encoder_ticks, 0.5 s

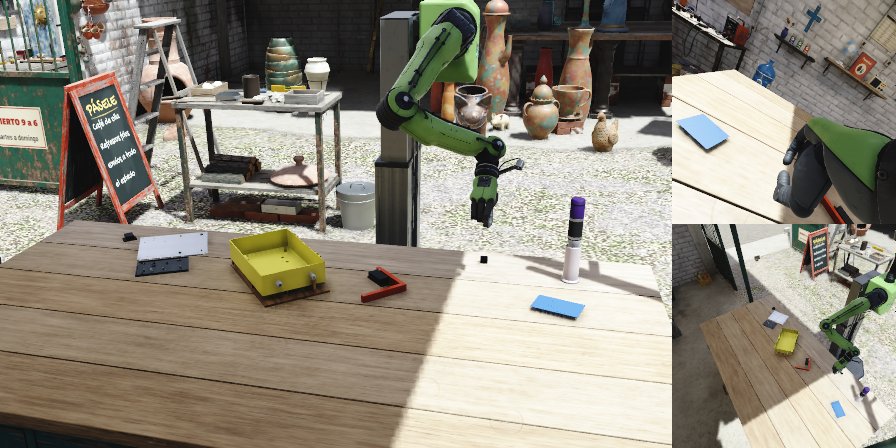R joints -41 55 118 -94 129, 217 -502 910, 4 -20 -98, -11 -97 20, 3, tips 17 34 107, 18 60 108, 7 44 74, -10 40 66. Torso joints 829. Base. Camera 308 -2215 1590, -26 89 -37, 96 27 -3
1579,2677,3395,977,3518,3,17,34,107,18,60,108,7,44,74,-10,40,66,829,0,0,2048

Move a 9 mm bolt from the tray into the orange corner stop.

1580,2677,3395,976,3516,3,17,34,107,18,60,108,7,44,74,-10,41,65,829,-137,0,2048
